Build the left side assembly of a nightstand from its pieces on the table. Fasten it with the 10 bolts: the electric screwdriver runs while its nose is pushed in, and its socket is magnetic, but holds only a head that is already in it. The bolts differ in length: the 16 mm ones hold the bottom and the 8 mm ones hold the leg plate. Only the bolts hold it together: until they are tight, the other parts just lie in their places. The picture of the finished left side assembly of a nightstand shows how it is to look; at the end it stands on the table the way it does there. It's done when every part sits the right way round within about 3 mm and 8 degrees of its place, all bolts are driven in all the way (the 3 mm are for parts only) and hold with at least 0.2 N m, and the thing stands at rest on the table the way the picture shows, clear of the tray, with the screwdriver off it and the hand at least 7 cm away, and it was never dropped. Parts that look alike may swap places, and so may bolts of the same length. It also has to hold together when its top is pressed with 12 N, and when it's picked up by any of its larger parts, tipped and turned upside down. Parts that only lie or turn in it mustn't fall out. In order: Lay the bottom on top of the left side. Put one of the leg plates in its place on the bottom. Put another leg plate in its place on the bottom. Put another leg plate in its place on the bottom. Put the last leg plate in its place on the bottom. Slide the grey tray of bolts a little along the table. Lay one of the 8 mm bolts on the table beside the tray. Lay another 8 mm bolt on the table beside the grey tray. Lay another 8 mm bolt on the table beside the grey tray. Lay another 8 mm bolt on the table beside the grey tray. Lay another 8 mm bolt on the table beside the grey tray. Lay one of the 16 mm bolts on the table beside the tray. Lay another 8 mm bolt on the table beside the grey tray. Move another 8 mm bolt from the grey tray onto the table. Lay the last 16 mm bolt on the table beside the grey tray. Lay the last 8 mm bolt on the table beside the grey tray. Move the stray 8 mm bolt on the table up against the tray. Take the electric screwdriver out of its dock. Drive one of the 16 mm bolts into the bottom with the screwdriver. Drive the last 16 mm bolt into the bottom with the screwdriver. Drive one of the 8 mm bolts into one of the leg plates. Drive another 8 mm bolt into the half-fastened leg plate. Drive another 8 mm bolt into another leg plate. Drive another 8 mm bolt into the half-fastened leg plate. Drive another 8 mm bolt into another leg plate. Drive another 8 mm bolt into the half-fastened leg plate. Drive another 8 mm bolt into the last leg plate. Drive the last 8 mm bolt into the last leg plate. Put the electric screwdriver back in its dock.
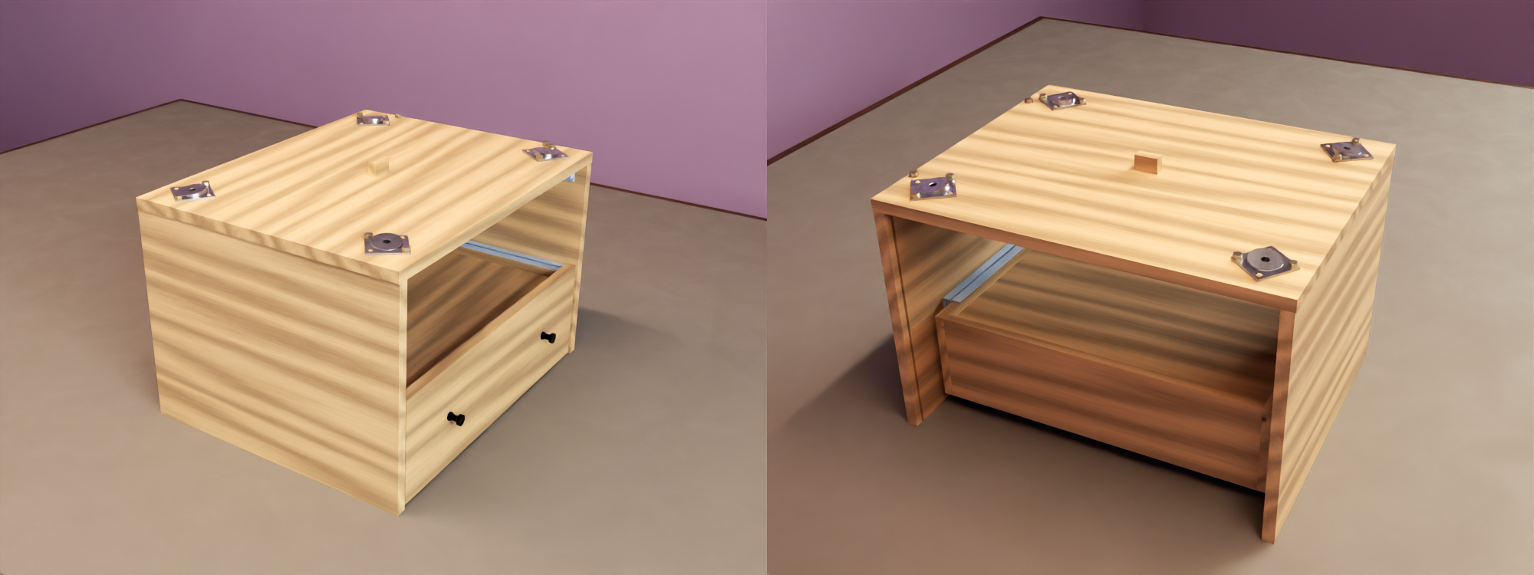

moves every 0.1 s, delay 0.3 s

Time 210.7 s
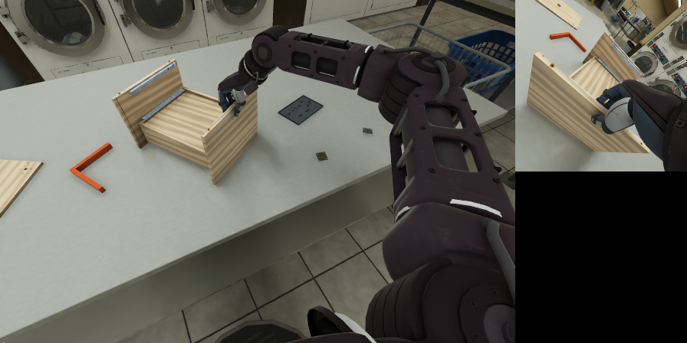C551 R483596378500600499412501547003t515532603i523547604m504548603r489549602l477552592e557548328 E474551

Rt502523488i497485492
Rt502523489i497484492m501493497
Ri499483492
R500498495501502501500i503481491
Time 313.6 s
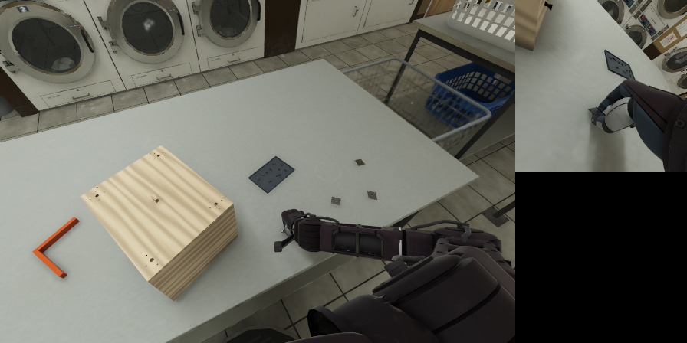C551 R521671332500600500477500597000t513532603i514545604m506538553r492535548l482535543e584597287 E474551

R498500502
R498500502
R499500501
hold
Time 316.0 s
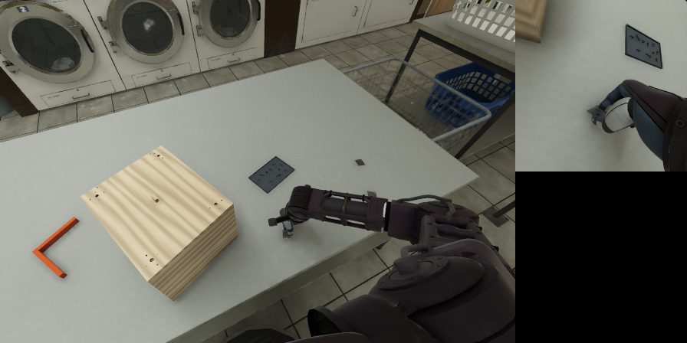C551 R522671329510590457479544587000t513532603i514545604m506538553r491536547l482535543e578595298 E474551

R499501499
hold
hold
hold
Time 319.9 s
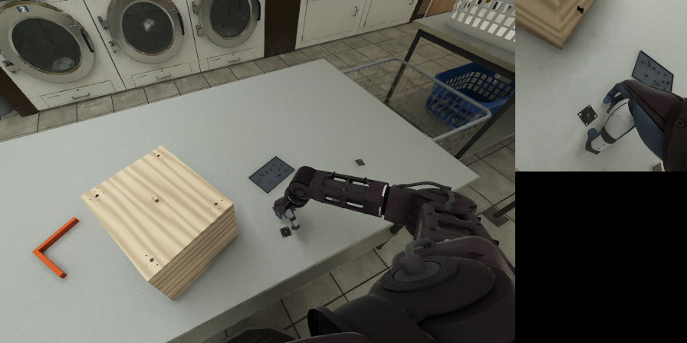C551 R520666335519590461443542570030t513508594i513567592m506536563r492534556l482533550e578591301 E474551

R501500498507472510500
R501500499507472510500t500501500
R500501499506472510500t500503500
R500501499506471510500t501504500
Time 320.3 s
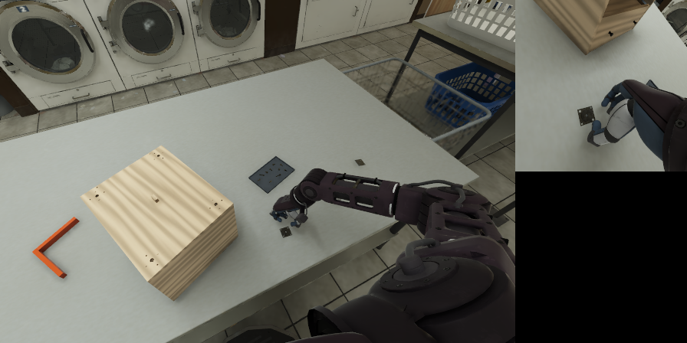C551 R521667335517596477414526543016t514518590i514558592m506536563r492534556l482533550e581589301 E474551

R500501499506471510500t500502499i500496499m500500499r500500499
R500503498506474509500t500506498i501492497m500500498r500500497l500500498
R500507499505481507500t500500501i500501500m500501500r500499500l500499500
R500508499503488504500m500500501l500500501
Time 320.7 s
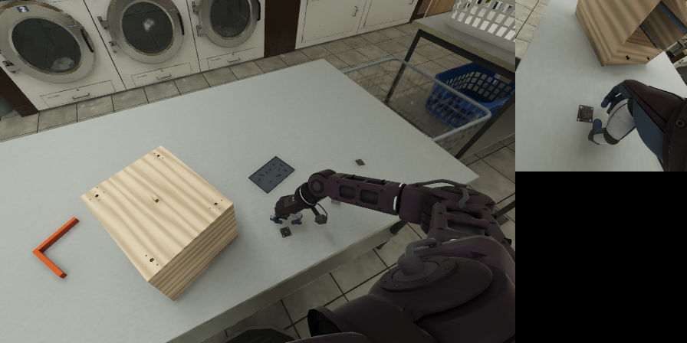C551 R521667335509599491401510506013t514521590i514557591m506536563r492534556l482533550e581588300 E474551

R500505499t500498501l500500501
hold
hold
hold
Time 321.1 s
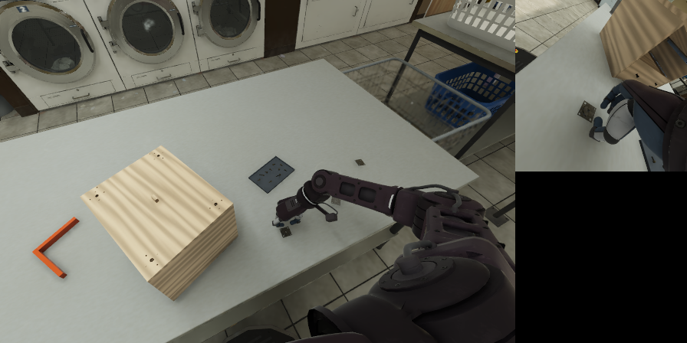C551 R521670335500600499402500478010t514523590i515555591m506537562r492533555l482532550e579592300 E474551

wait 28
R499500499500499500500
R499501497500498500500
R500502495500497500500
R500503494500497500500
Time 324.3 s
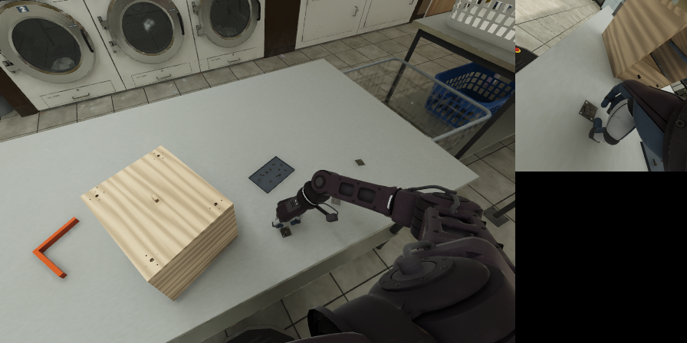C551 R521670335500600500403500477012t514522590i514557591m506536563r492533555l482533550e579592300 E474551

R499503494500497500500
R499503494500497500500
R500503495500497500500
R500504497500498500500
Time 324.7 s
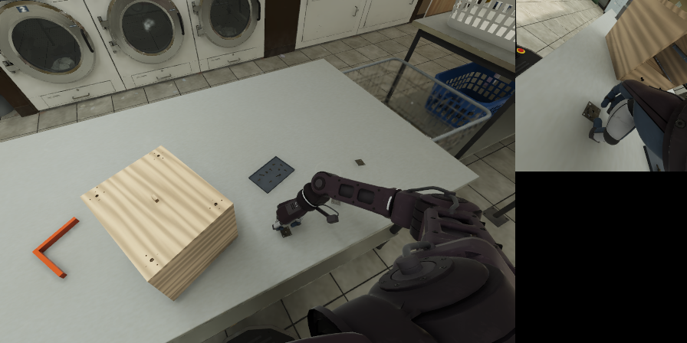C551 R522671333500600500404500473012t514522590i514557591m506536563r492533555l482533550e578592299 E474551

R500505498500498500500
R499504498
R499503499
R499502499
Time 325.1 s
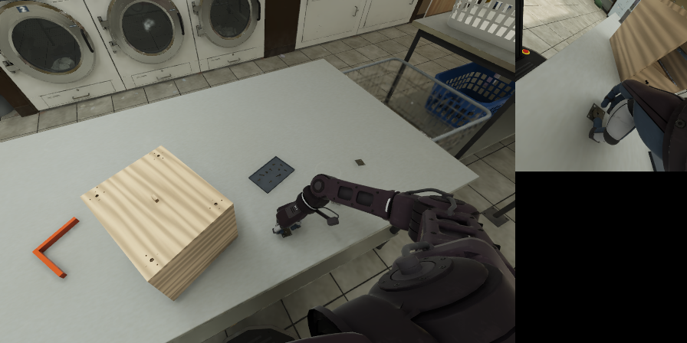C551 R522673332500600499405500470012t514522590i514557591m506536563r492533555l482533550e578593299 E474551

R500502499
R499502499
R499502499
R499502500
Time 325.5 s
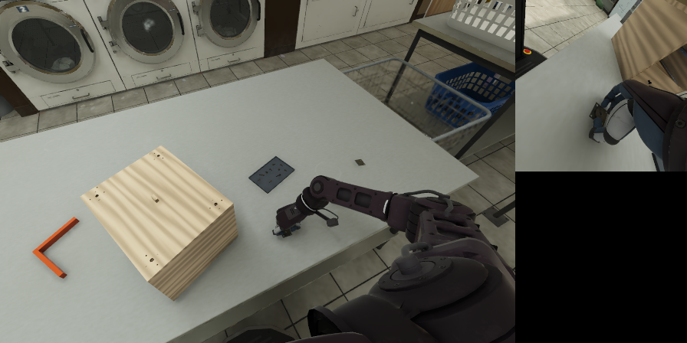C551 R522674331500600499405500469012t514522590i514557591m506536563r492533555l482533550e577594299 E474551

R500502500
R499500499i500500501
R500499499
R500500500
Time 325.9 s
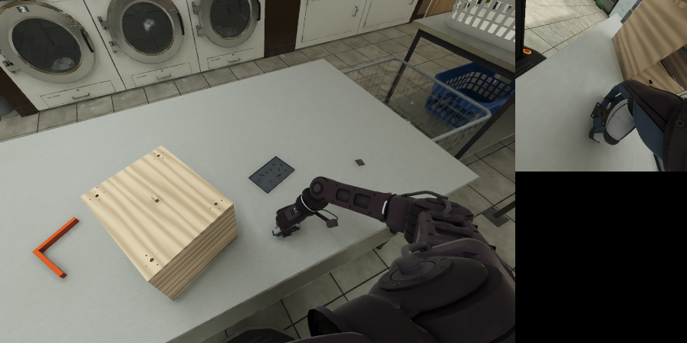C551 R522675331500600499405500469012t514522590i514557591m506536563r492533555l482533550e577595299 E474551

hold
hold
hold
hold
Ri499500501
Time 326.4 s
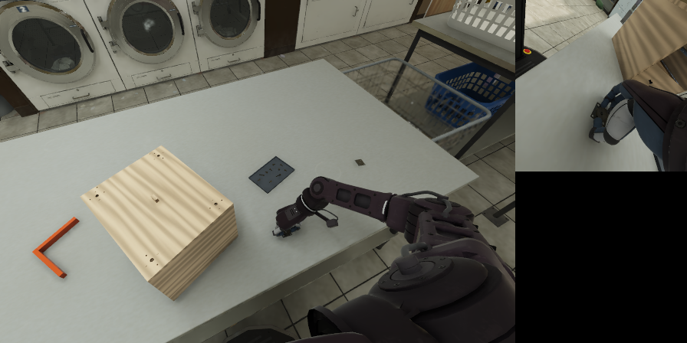C551 R522675331500600499405500469011t514522590i515557591m506536563r492533555l482533550e577595299 E474551

hold
R500501500i499501501
R500502500t500501500i500499500
Rt501505499i501496499m500500498r500501499l500500499
Ri501495498m500500497r500500498l500500498
R500502499t501505498i501495498r500500497
R500502499t500505498i500495498m500500497l501500498
Ri501494498m500500497r500500498l501500498
Rt501506498i501493498r500500498
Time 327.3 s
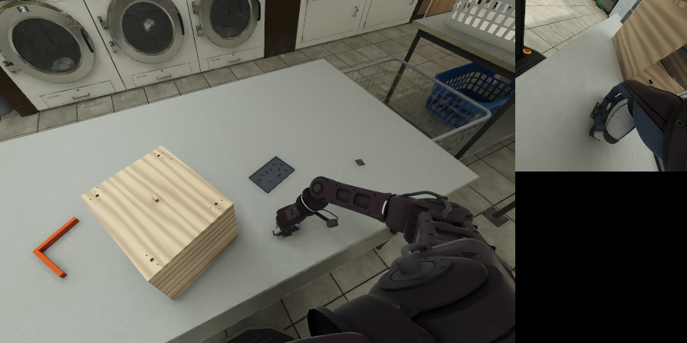C551 R522675331500600499405500469008t515525590i515555590m506536560r492534554l482533549e577595299 E474551

R500502499t501507498i501492498m500500497r500500498l500500498
R500503499t501508498r500500498
Rt501509497i502491497m500500498r500501498l500501498
R500502499m500501498
Rr499501498
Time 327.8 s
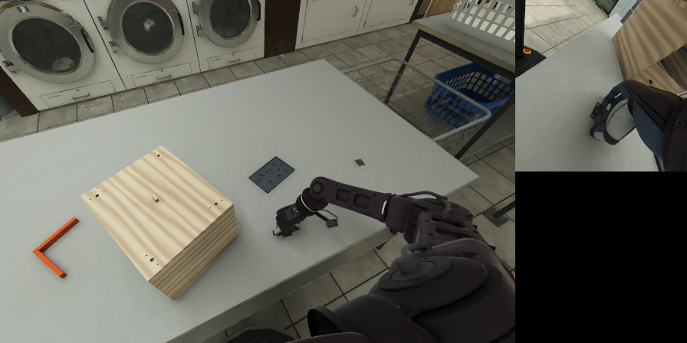C551 R522675331500600500405500469008t514525590i515555590m506536557r492533551l483533546e577595299 E474551

R500503499m500501498l500501499
hold
Rr500501499l500501499
R500502499
Rr500501499
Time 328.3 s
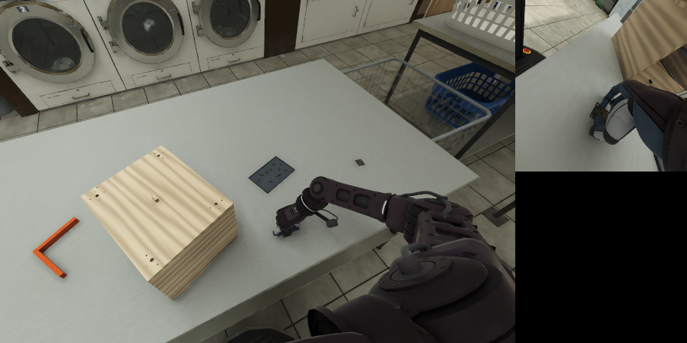C551 R522675332500600500405500469008t515525590i516555591m506538553r491534548l482534544e577595299 E474551

Rr500501499
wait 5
Re494520482
hold
R501499498
R501496499500500499500t501509496i501491496
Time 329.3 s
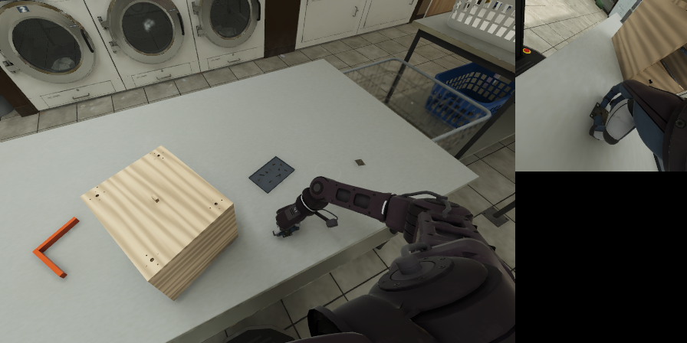C551 R522675332500600500405500469008t515525590i516555591m506538553r492536547l482535543e577595299 E474551

R500492500t501510496i501490496
R499491500
R499494499
R499497499
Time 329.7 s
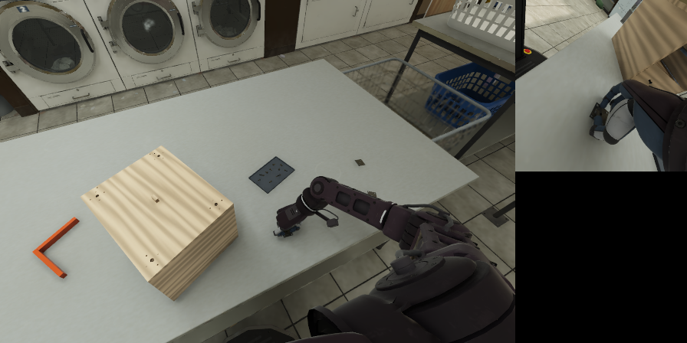C551 R522674331500600499405500469008t515525590i516554591m506538553r492536547l482535543e576599294 E474551

hold
hold
hold
hold
